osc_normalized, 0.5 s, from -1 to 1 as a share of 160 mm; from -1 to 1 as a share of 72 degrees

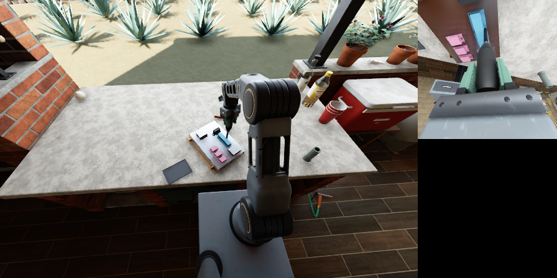R 522 11 206, -15 -8 -99, 53 -85 -1, 37. Base. Head -4 54. Camera 13 162 764, 59 -4 -81, -7 -100 0

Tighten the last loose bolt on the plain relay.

[0.012, -0.013, 0.101, 0.000, 0.000, 0.000, 1.00, 0.000, 0.000, 0.000, 0.000, 0.000]
